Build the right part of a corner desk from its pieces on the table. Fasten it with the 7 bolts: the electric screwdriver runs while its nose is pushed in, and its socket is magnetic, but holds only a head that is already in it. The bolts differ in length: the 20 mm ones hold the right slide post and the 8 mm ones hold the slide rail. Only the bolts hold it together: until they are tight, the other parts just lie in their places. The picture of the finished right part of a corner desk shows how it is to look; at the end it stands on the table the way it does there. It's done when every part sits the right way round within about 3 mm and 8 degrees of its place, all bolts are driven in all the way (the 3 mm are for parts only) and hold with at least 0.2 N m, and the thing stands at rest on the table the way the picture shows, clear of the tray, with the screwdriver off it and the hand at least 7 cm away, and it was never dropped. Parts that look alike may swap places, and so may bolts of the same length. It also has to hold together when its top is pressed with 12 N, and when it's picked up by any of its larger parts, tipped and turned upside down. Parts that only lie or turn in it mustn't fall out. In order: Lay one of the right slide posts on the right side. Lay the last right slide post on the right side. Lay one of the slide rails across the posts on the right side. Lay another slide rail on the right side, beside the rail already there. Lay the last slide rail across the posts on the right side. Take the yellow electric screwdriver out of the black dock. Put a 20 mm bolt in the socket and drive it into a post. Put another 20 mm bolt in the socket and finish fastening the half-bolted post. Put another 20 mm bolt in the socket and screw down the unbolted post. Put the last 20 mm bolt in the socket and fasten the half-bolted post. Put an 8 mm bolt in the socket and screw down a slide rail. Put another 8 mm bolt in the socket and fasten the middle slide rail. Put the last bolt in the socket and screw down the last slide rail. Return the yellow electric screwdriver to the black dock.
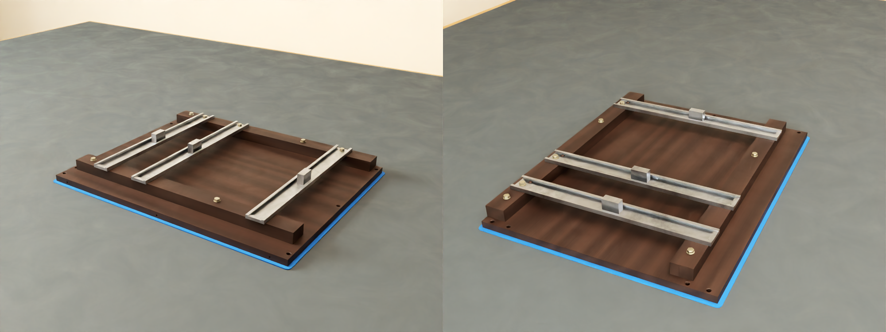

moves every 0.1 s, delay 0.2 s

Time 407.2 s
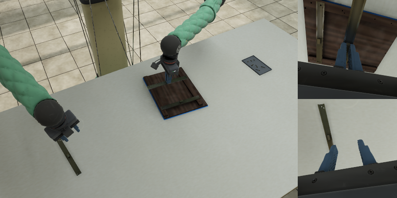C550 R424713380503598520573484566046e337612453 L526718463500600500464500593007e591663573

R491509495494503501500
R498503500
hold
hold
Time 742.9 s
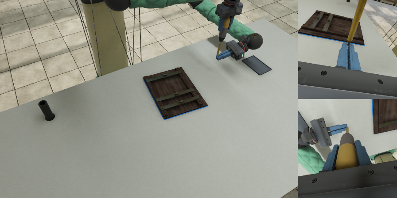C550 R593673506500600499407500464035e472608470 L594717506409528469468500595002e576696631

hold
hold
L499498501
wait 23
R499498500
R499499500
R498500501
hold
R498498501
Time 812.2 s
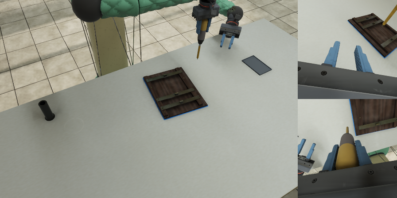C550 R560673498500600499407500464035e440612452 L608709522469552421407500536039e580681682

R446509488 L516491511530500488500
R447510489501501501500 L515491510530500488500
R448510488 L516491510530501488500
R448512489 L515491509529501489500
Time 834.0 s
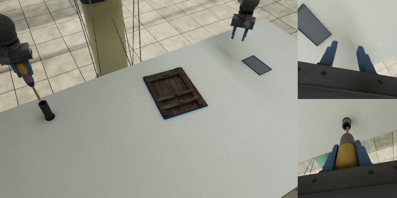C550 R378673427500600500407500464035e278589499 L623703530500600500407500536044e610657656

R502525503
R502531502
R501534502
R500534501500500500500
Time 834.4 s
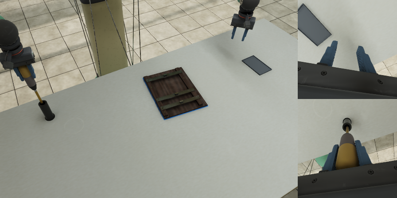C550 R379682428500600500407500464035e280591497 L623703530500600500407500536044e610657656

R500533501
R500530502e510509487
R500521502
R501512501
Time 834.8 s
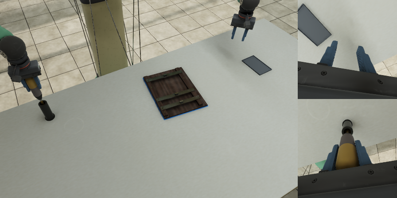C550 R379698427500600500407500464035e283595493 L623703530500600500407500536044e610657656

R501508502
R500505502
R500502502
hold
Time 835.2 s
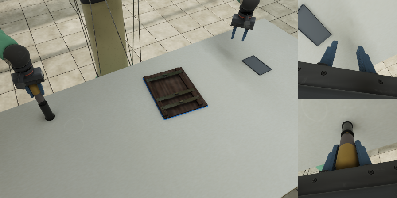C550 R379704427500600500407500464035e284597492 L623703530500600500407500536044e610657656

hold
hold
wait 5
R500500502501500499517
hold
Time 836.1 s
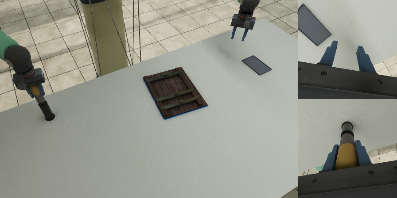C550 R379705427500600500407500464035e284597492 L623703530500600500407500536044e610657656

R501499502501500500519
R501490501500500500500
R500480500
R499469501
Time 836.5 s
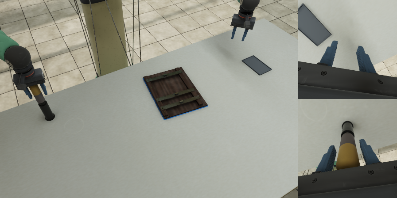C550 R380705428500600501407500464054e284597492 L623703530500600500407500536044e610657656

R500461502500500500505
R500458503
R500460502
R501468501
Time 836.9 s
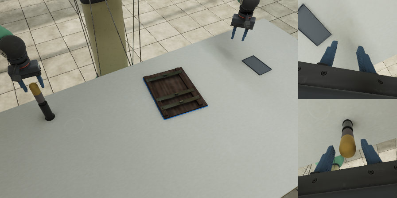C550 R379689428500600500407500464059e281593496 L623702530500600500407500536044e610657656

R501477500
R500487500
R500494501500500500504
hold
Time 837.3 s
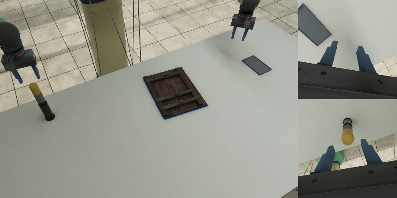C550 R380679427500600500407500464059e279591497 L623703530500600500407500536044e610657656

hold
R500498502500500500497
hold
hold
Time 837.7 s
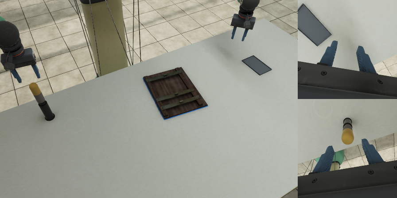C550 R379679428500600500407501464060e279591498 L623703530500600500407500536044e610657656

hold
hold
hold
hold
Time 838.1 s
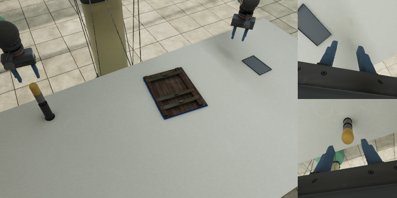C550 R379679428500600500407501464060e279591498 L623703530500600500407500536044e610657656

hold
hold
hold
hold
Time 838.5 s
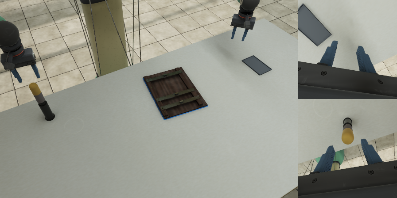C550 R379679428500600500407501464060e279591498 L623703530500600500407500536044e610657656

done
